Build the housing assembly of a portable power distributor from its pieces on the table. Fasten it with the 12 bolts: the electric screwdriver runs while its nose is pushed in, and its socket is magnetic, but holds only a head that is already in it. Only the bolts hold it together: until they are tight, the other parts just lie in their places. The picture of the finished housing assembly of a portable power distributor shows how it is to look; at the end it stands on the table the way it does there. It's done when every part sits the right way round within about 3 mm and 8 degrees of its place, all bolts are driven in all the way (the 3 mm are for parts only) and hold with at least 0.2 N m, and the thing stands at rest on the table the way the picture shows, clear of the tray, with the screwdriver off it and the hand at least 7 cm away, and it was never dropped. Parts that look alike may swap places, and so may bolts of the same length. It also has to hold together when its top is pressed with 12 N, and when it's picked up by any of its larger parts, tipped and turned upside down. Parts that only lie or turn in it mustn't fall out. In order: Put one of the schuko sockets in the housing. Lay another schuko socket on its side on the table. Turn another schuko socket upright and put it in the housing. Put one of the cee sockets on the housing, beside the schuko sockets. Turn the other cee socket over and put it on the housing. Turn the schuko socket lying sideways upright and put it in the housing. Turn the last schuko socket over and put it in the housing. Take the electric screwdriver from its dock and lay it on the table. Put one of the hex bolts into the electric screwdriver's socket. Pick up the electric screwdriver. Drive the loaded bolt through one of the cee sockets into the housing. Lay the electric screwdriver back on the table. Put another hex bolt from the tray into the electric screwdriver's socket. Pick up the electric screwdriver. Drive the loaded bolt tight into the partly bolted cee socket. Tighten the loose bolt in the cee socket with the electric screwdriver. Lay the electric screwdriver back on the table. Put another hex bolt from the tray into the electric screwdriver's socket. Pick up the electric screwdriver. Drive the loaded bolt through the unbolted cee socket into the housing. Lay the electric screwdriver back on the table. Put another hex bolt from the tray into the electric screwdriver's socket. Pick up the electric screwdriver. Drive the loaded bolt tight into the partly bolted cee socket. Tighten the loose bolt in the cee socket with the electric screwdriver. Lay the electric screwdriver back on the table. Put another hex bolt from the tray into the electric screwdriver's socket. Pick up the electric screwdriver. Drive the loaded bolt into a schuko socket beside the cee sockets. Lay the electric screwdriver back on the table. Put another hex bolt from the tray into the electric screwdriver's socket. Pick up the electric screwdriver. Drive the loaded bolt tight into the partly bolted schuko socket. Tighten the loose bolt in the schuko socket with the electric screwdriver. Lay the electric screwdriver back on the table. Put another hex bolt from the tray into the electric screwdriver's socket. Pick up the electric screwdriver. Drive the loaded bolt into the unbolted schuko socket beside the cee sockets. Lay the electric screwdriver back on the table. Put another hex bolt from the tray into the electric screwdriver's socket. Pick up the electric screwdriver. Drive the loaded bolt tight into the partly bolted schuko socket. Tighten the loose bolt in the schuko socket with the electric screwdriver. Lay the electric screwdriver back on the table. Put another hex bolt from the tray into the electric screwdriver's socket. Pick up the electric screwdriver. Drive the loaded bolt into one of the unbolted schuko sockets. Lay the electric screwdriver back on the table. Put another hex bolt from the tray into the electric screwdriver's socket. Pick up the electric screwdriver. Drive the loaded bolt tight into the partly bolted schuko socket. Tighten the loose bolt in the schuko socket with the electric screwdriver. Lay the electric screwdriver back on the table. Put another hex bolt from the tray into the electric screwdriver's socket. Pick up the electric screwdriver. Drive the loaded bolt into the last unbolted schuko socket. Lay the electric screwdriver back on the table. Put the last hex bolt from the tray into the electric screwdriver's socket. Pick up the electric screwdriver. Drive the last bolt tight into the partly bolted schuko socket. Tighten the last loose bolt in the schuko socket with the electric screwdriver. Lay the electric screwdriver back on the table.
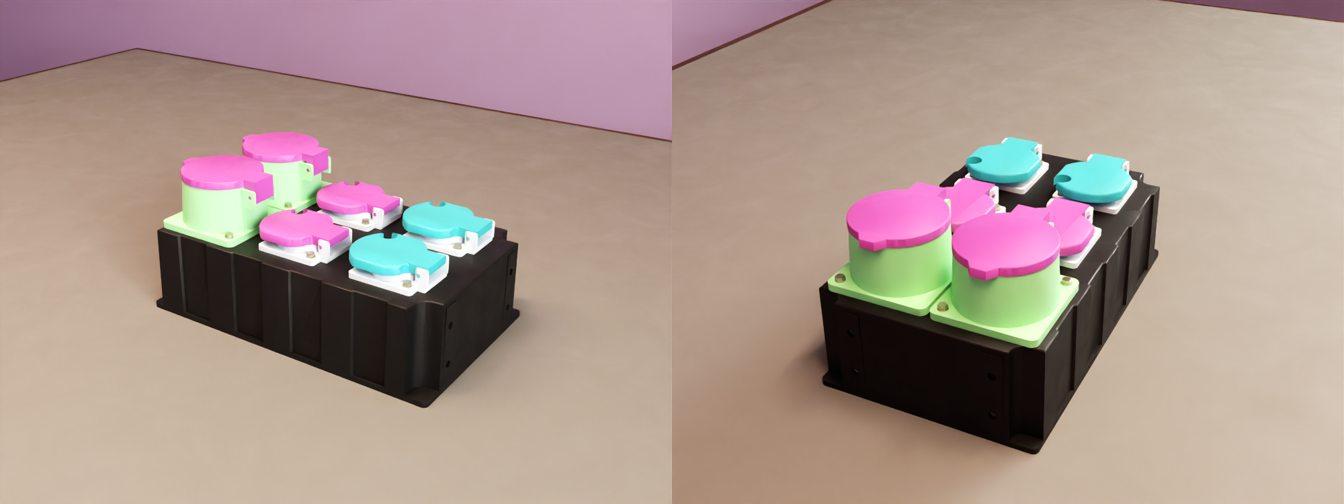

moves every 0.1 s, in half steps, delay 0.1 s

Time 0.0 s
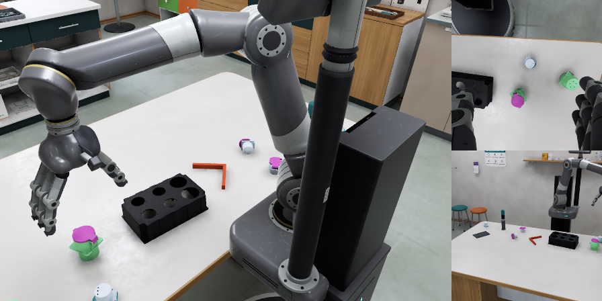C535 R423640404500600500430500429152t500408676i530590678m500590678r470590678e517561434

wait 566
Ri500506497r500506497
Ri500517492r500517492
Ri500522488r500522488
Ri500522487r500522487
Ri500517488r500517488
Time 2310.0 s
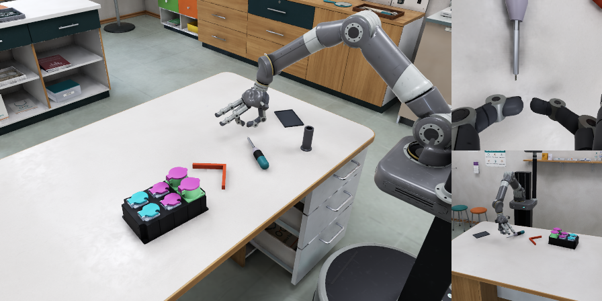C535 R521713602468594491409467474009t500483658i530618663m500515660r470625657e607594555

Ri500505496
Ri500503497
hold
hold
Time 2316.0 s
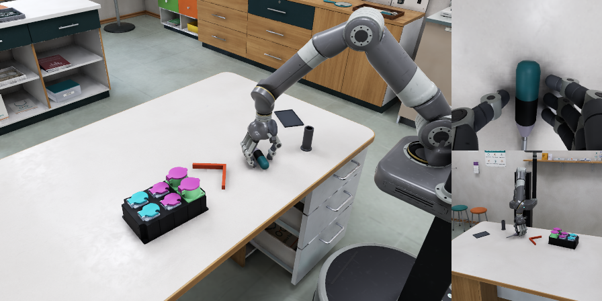C535 R535723558500600500404500472049t500462676i530535678m500534678r470534678e599585525

Rt500506500i500495500m500494500r500494500
Rt500506500i500495500m500494500r500494500
Rt500505500i500495500m500494500r500494500
Rt500505500i500495500m500494500r500494500
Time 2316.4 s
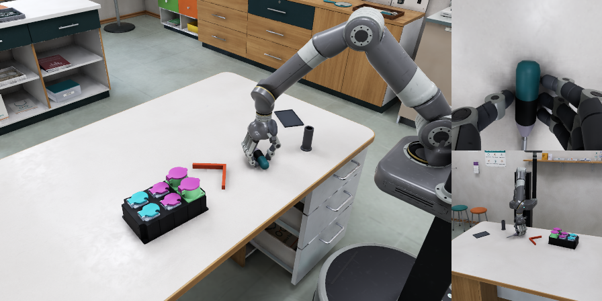C535 R535723558500600500404500472035t500469676i530529678m500527678r470527678e599585525

Rt500501500i500495500m500494500r500499500
Ri500495500m500499500
Rt500503499i500499500m500498499r500497499
Rt500514496i500495498m500493498r500492498
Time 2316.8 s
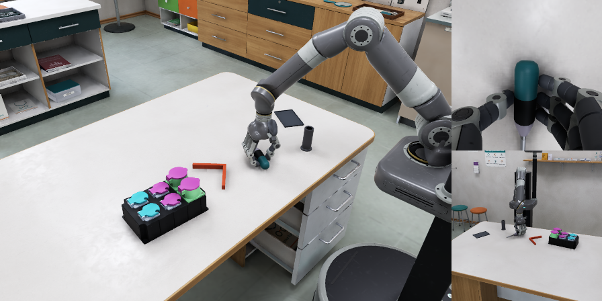C535 R535723558500600500404500472033t500469676i530525679m500525679r470525678e599585525

Rt500523492i500490496m500488496r500488496
Rt500528489i500487495m500485495r500485495
hold
Ri500487496m500485495
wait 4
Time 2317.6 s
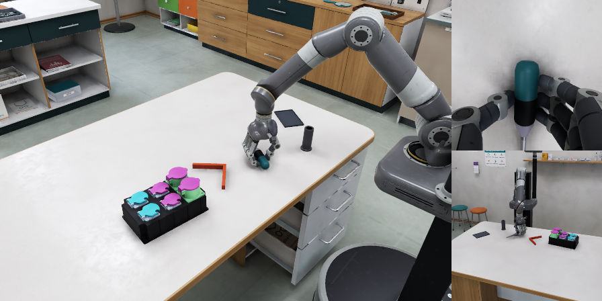C535 R535723558500600500404500472030t500471676i530524678m500524678r470524678e598585525

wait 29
Rr500485495
Rt500526490
hold
hold
hold
hold
hold
hold
hold
hold
hold
hold
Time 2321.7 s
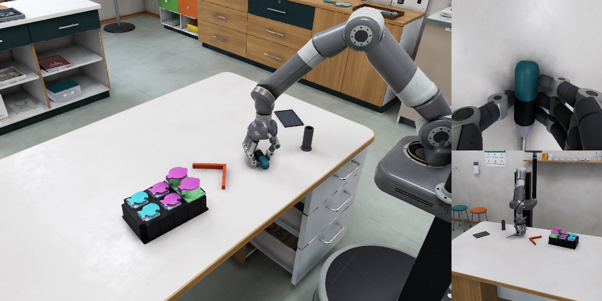C535 R535723558500600500404500472030t500471676i530524678m500524678r470524678e598585525

hold
hold
hold
hold
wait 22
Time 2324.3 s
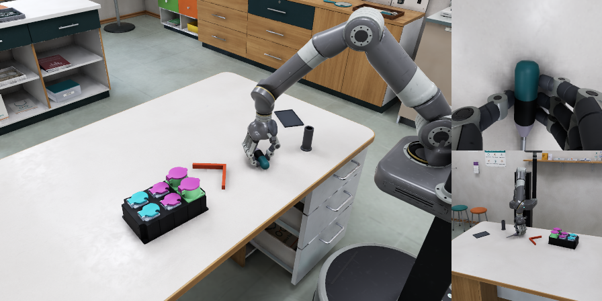C535 R535723558500600500404500472030t500471676i530524678m500524678r470524678e598585525

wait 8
R500494500
R497484497497502500500
R491466492494504500500e508492494
R483448486491508498500
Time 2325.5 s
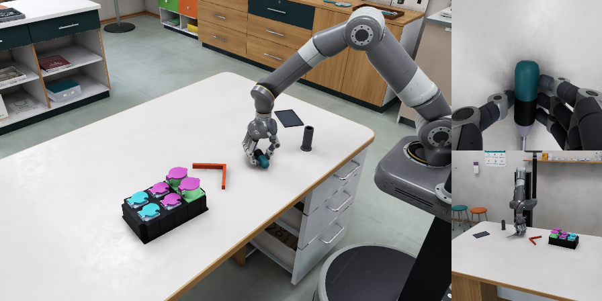C535 R535721558500600499404500473030t500471676i530524678m500524678r470524678e599585525

R469438474485514496500
R456434463478518495500
R444434458473522495500
R434434455471524497500
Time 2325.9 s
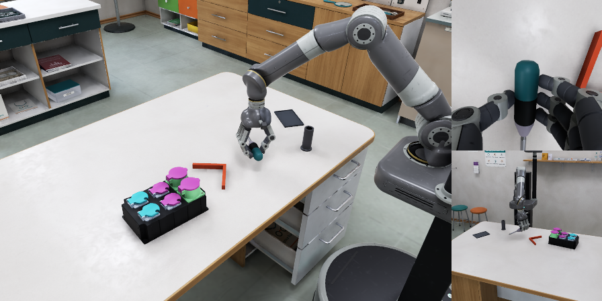C535 R527707551502599486401500484030t500471676i530524678m500524678r470524678e600584525

R430436452470526498500
R435438450469526500500
R436438452467526501500
R435436453469524503500
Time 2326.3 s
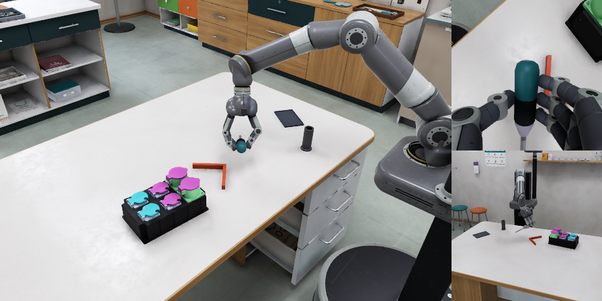C535 R512693540498593464400500503030t500471676i530524678m500524678r470524678e597588528

R435434453469526503500
R436432449469526506500
R437432450470526508500
R437432450471526510500
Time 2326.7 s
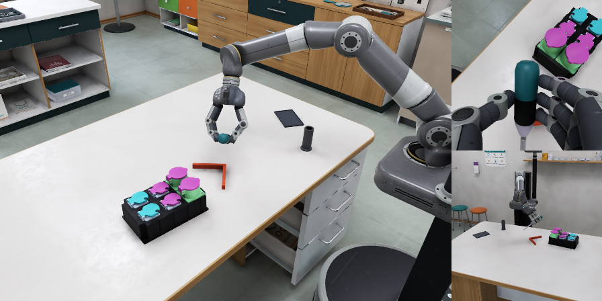C535 R498679528487582445403500522030t500471676i530524678m500524678r470524678e594592531

R438434453471526510500
R436436452471526512500
R437442450470526514500e505490491
R439448449470528517500
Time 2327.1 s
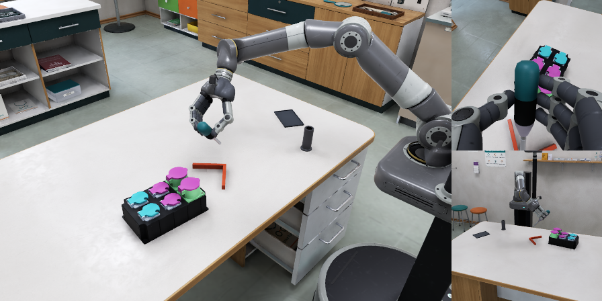C535 R483664517470567432409500541030t500471676i530524678m500524678r470524678e594593532

R434460445472530518500
R429468441471532520500
R423476436469532524500
R420480433471532525500
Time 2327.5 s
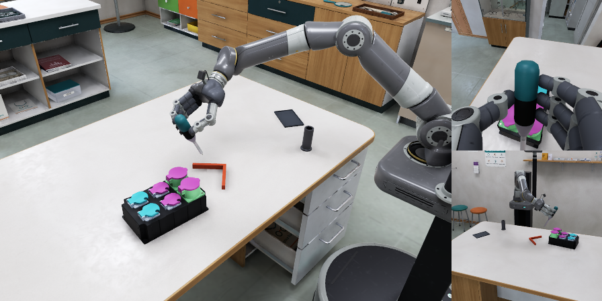C535 R467656504447546428419500559030t500471676i530524678m500524678r470524678e594591530

R423486436473534527500
R429492438475532526500
R437500442478530526500e480532512
R440506444479530525500
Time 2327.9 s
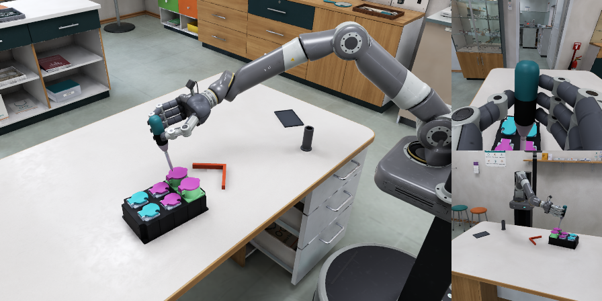C535 R450652491426519436435499576030t500471676i530524678m500524678r470524678e591595529

R446518452482526521500
R463532464489518517500
R477542478494514510500
R491542489
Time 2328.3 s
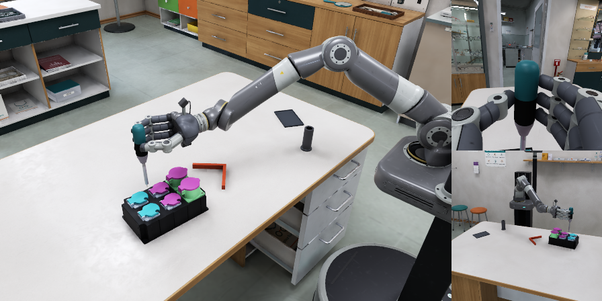C535 R439657482415501448448500585030t500471676i530524678m500524678r470524678e584605529

R499538492
R501528498
R502516501
R502506501
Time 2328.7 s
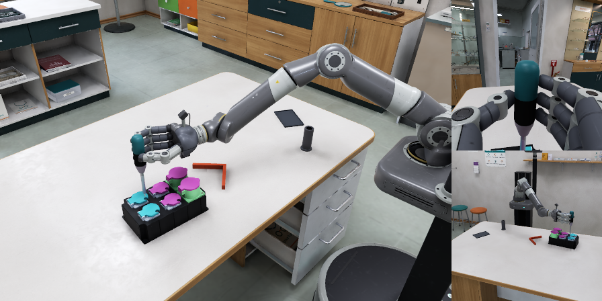C535 R438664481414500450450500586030t500471676i530524678m500524678r470524678e581611528

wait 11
Ri500486495
hold
hold
hold
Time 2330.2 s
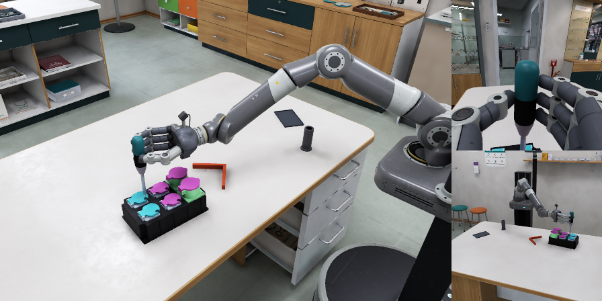C535 R438665481414500450450500586030t500471676i530524678m500524678r470524678e580611528

hold
hold
hold
hold
Ri500487496
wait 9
Rt500525491
hold
hold
hold
hold
hold
hold
hold
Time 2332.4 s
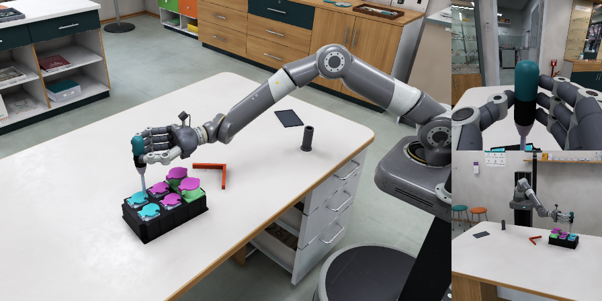C535 R438665481414500450450500586030t500471676i530524678m500524678r470524678e580611528

hold
hold
hold
hold
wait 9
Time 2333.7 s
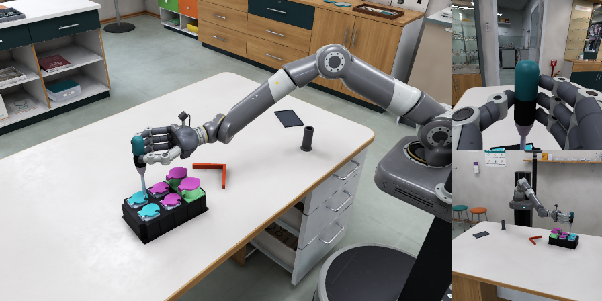C535 R438665481414500450450500586030t500471676i530524678m500524678r470524678e580611528

hold
hold
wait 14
R503502500
R503506500
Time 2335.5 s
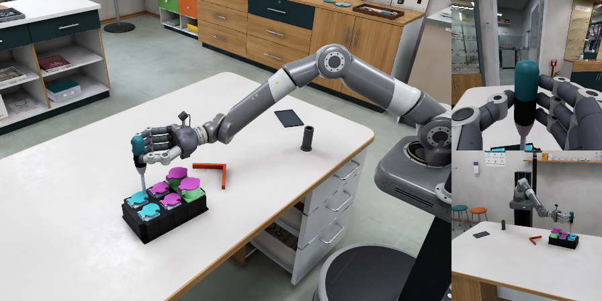C535 R438665481414500450450500586030t500471676i530524678m500524678r470524678e580611528

R502510501
R500512500
R501514498
R501510498
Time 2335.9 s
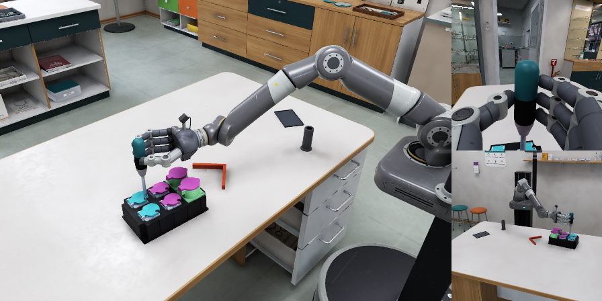C535 R438667481414500450450500586030t500471676i530524678m500524678r470524678e580613529

R501506498
R504502498
R504502501
R500500506
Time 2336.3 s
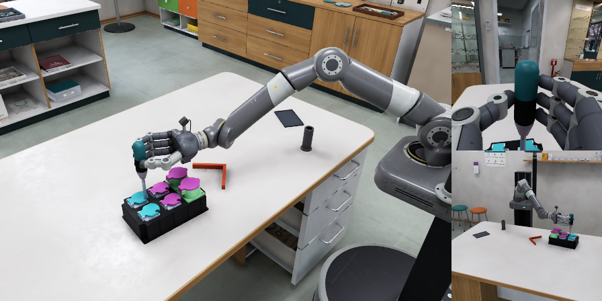C535 R439669480414500449449500586030t500471676i530524678m500524678r470524678e579614528

R496500505
R495500496
hold
R505496497
